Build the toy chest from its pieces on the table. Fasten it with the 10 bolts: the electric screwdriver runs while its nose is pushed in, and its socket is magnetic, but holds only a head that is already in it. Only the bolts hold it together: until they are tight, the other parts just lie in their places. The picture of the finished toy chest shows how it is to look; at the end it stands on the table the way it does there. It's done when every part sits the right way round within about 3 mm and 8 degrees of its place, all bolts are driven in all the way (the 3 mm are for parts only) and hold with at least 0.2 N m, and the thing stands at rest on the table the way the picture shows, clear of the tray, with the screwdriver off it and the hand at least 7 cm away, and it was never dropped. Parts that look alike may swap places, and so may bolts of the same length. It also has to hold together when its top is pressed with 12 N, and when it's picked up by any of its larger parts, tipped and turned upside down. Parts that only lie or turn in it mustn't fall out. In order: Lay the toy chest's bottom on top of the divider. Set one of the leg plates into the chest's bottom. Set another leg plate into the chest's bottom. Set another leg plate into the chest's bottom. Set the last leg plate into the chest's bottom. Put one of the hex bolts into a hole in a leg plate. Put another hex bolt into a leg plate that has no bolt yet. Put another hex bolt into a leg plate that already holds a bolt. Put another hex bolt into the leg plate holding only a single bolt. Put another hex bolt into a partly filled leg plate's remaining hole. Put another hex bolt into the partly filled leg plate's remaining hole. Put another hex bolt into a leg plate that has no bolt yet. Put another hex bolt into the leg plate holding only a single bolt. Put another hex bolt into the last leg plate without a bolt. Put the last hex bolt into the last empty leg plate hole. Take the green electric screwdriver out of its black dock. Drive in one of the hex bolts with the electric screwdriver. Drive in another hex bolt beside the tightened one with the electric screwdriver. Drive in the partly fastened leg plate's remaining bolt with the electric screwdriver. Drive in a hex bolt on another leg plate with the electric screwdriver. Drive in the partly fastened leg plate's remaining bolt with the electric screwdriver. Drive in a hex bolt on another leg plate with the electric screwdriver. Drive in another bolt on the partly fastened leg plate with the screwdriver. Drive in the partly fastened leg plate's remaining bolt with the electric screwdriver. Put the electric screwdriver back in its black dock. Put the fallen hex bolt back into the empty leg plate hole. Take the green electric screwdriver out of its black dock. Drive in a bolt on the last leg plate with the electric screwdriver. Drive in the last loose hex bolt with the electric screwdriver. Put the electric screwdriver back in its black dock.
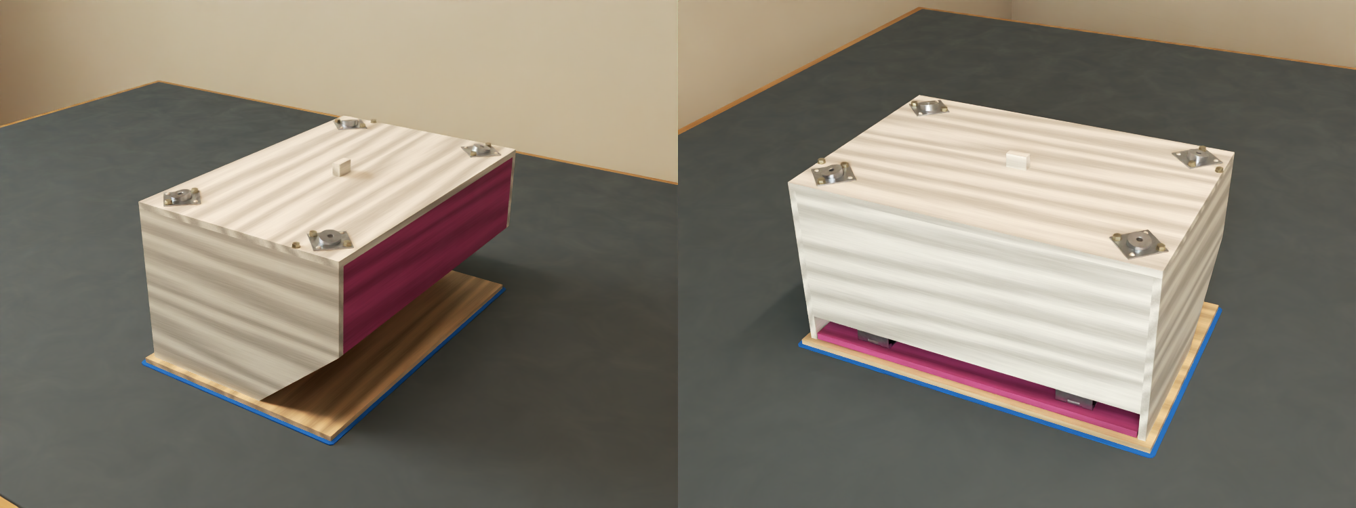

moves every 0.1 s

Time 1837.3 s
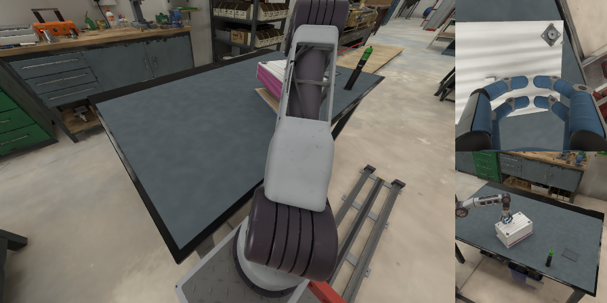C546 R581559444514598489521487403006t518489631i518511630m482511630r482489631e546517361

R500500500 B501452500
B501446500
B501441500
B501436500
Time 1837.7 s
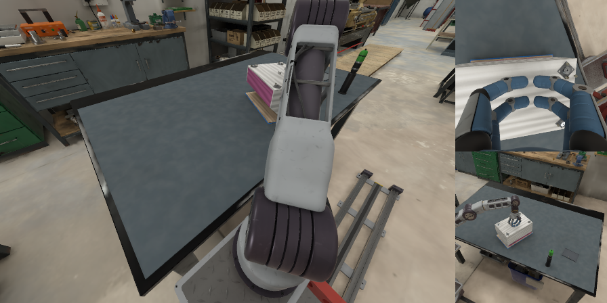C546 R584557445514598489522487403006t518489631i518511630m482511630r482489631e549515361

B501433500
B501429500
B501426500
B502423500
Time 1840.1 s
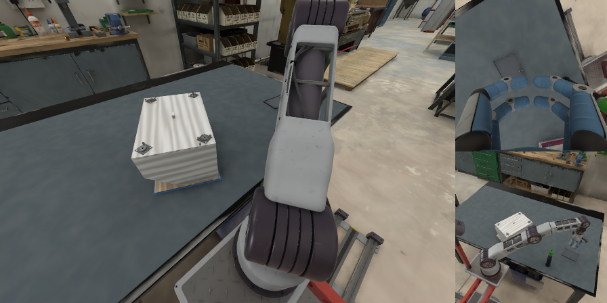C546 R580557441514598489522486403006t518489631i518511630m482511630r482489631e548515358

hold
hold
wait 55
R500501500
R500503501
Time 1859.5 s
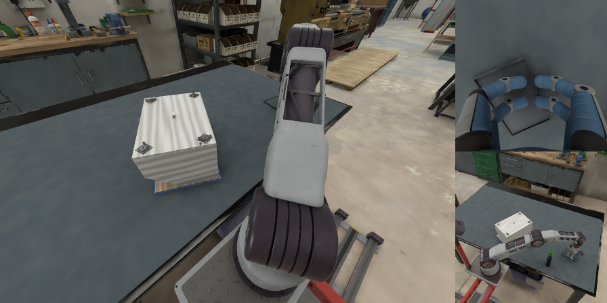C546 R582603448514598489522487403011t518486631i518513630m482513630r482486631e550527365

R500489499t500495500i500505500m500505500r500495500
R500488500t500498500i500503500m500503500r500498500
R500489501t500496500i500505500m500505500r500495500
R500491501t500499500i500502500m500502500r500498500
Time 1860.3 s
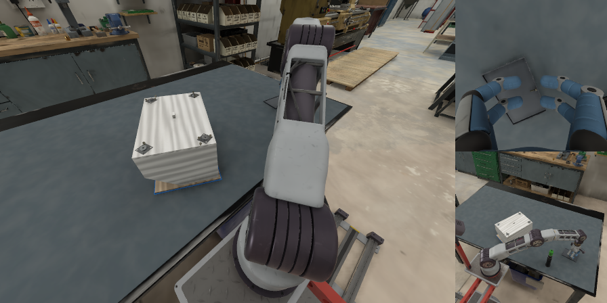C546 R582597448514598490522487403028t518478631i518522630m482522630r482478631e550526364

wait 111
Rt500501500r500501500
R500499500499498500500
R500499501499494501500t500502500i500499500m500499500r500502500
R499498501498487502500t500502499i500498499m500498499r500502499
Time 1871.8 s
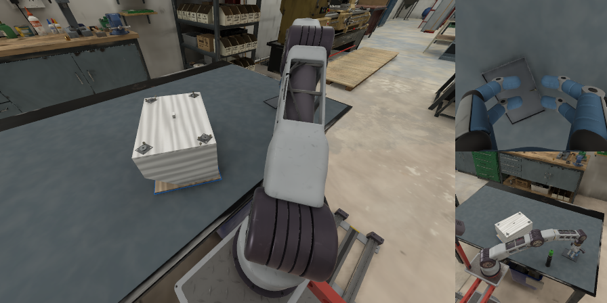C546 R582597448514598489526486404028t518478631i518523630m482523630r482478631e550526364

R499497501497480503500t500505498i500493497m500493497r500507497
R498498502496472503500t500509496i500486494m500486494r500514493
R498499502496467504500t500510495i500484492m500485493r500516492
R497499502495465504500t500511495i500484492m500485492r500515492
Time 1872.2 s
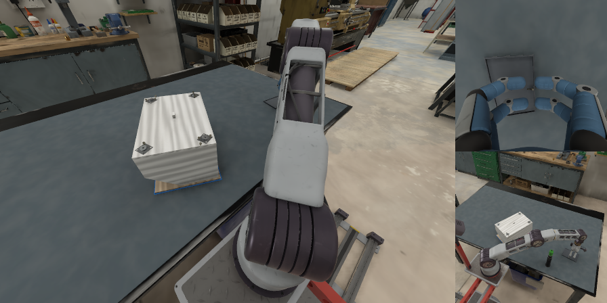C546 R581596449514598489558483420007t518487627i518510625m482511625r482490625e549527365

R497499502495465505500t500494504i500507506m500507506r500492506
R497501502495464505500t500493505i500512508m500510507
R497501500495464505500t500494505i500511507m500509506r500490507
R496501500495464504500r500496502
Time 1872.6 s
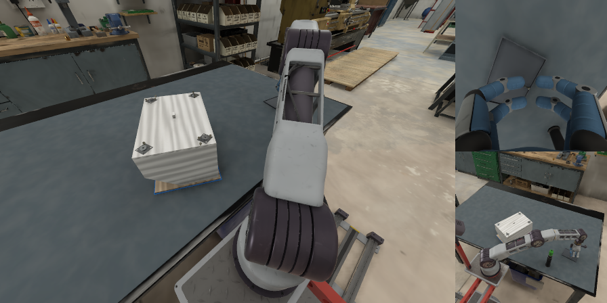C546 R580596450513599489590484459016t518483630i518516630m482516630r482484630e549528365

R496501500495464505500i500500501m500500501r500500501
R496501500495464505500r500501500
R496502499495464505500t500501500i500499500m500499500
R495501499496464505500
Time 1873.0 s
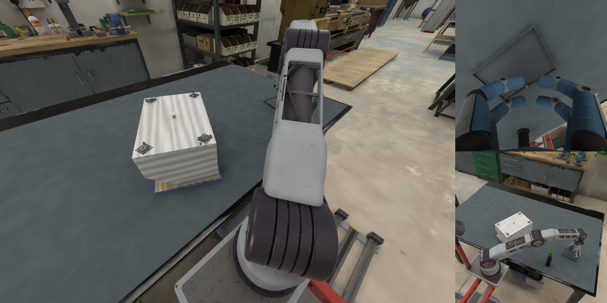C546 R579596449512599488599489509016t518484631i518516631m482516631r482484631e548528365

R496501498496464505500t500502500i500499500m500499500r500502500
R496501497496465505500t500502498i500497498m500497498r500504498
R496502497495465504500t500504497i500493496m500493496r500507496
R497502497496464504500t500507496i500488494m500489494r500511494
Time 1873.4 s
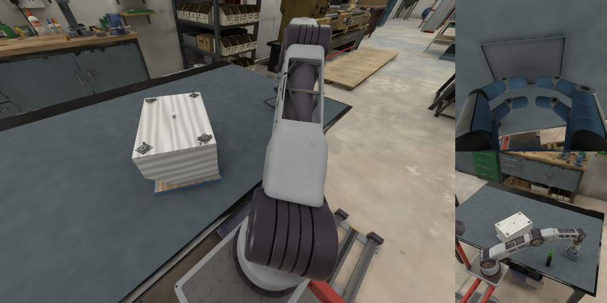C546 R577597448512599488583497555010t518487629i518513629m482513629r482488629e548526365

R497502496496464505500
R498501495496464505500t500506497i500491496m500491496r500509496
R497502496495464505500t500496504i500506505m500505505r500494505
R497501496496464505500t500496504r500494504
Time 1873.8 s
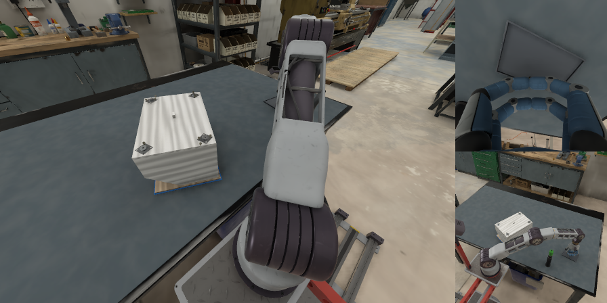C546 R576598447511599489546505589000t518491628i518505626m482507627r482494627e547523363

R498502496496464505500t500497503r500495503
R499501495496464505500m500502501r500498501
R499502495495464505500t500501500i500500501m500499500r500500501
R500502495496464505500i500499500m500499500
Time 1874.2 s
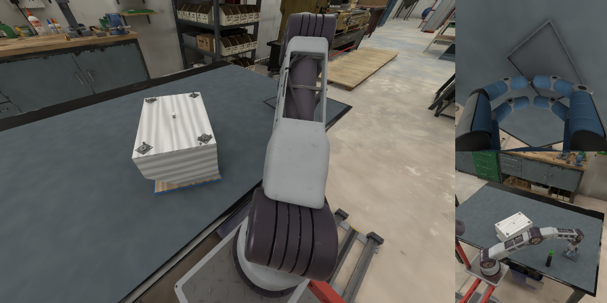C546 R575599445510599488497512599007t518488631i518511631m482511630r482489630e547521362

R500502495496464505500t500502500r500501500
R501502495496465505500t500501500
R501502495496465505500
R502502495496464505500
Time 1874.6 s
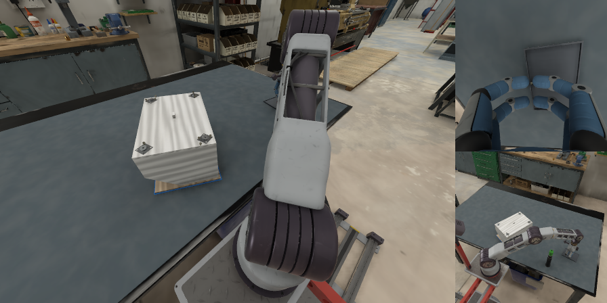C546 R575599443510599488450516585004t518490631i518510631m482510630r482489631e547519361

R502502496496464505500
R502503497496464505500
R503503497497464506500
R504503497497464506500
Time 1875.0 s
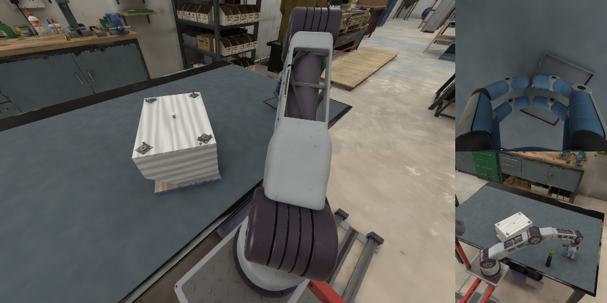C546 R576600442509599487414514549004t518490631i518510631m482510630r482489631e548518360

R504503497497464505500
R503504498496464505500
R503503499496464505500
R504504500497465505500
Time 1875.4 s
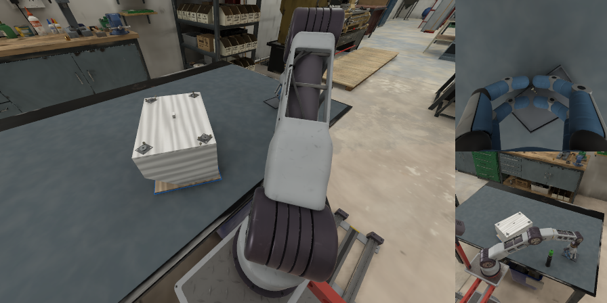C546 R578602441508599487400508501004t518490631i518510631m482510630r482489631e549519360

R503504499497465505500
R503505499497469505500
R502506500498475504500
R501505500499484502500
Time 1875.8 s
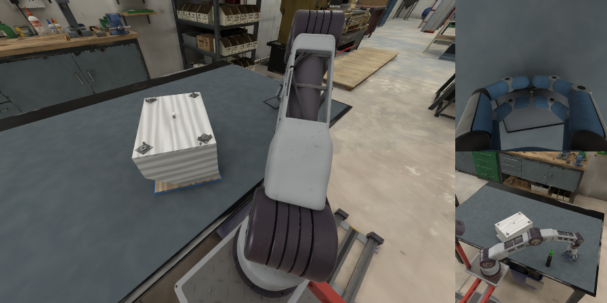C546 R579604440507599487409501459004t518490631i518510631m482510630r482489631e550519361

R500504500499491501500
hold
R500501501500499500500
R500500500
hold
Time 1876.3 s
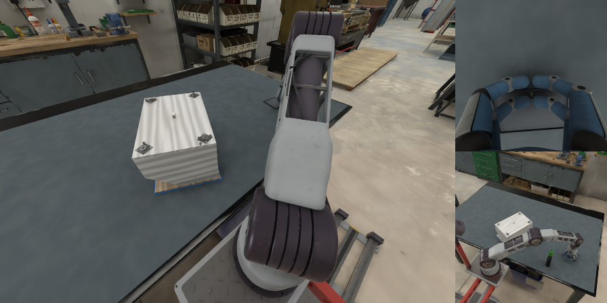C546 R579605440508599486413500451004t518490631i518510631m482510630r482489631e550520361

hold
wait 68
R500502501500499500500
R500504501
R500506500500498500500
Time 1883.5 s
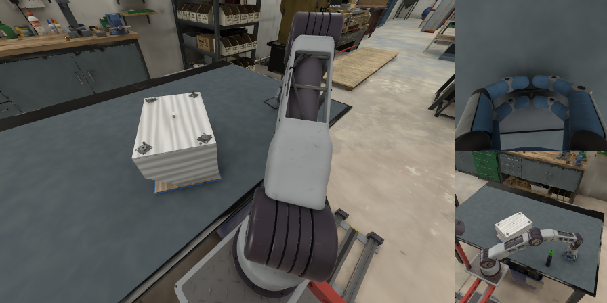C546 R579606441508599486413500451004t518490631i518510631m482510630r482489631e550520361

R500507500500498500500
R500506500500498500500
R500505500
R500502500
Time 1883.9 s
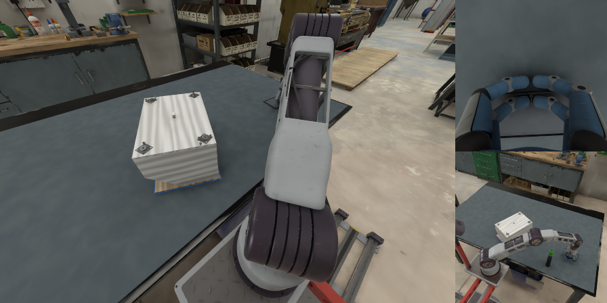C546 R579608441508599487414500449004t518490631i518510631m482510630r482489631e550521361

R500502500
hold
hold
hold
hold
hold
hold
Rr500501501
hold
hold
hold
hold
hold
Rr500499500
hold
hold
Rr500499501
hold
hold
hold
hold
Rr500498501
hold
hold
hold
hold
hold
hold
hold
hold
hold
hold
hold
hold
Rr500498502
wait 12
Rt500503500i500497500m500497500r500502500
Rt500505500i500495500m500495500r500505500
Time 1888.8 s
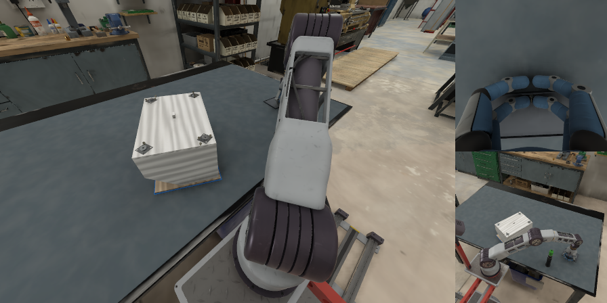C546 R579608441508599487414500449003t518491631i518510631m482510630r482490631e550521361

Ri500495500
Rt500500499i500499500m500499500r500501500
Rt500502498i500496497m500497498r500503498
Ri500495496m500495497r500504497
hold
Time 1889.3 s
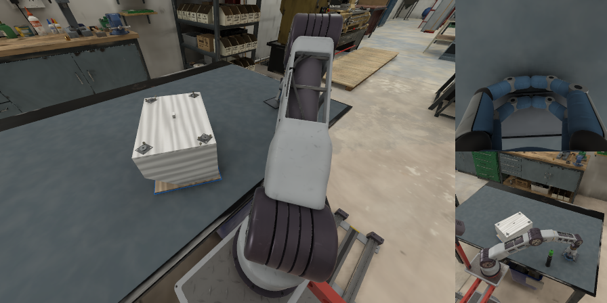C546 R579608441508599487414500449000t518494630i518506630m482507630r482493630e550521361

hold
Ri500496498
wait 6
R499500501
R499498501
R500496500
R500494499
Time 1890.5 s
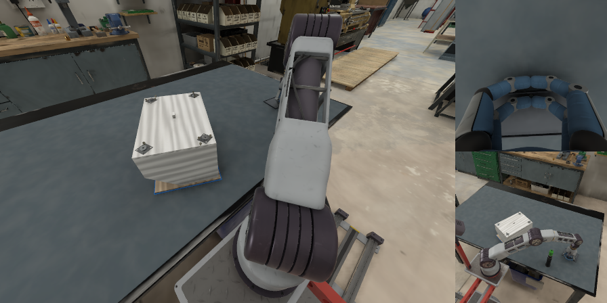C546 R579607441508599487414500449000t518494630i518506630m482507630r482493630e550521361

R500493500
R500493500
R501494500
R501496500
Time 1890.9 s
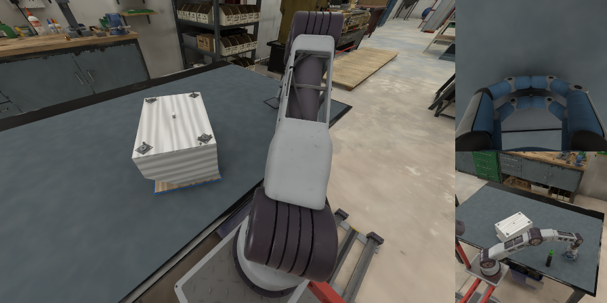C546 R579605441508599487414500449000t518494630i518506630m482506630r482493630e550520361

R500498500
hold
hold
hold
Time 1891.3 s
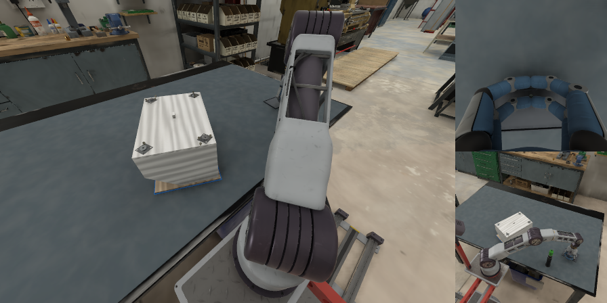C546 R579604441508599487414500449000t518494630i518506630m482506630r482493630e550520361

hold
hold
hold
hold
hold
Rr500504498
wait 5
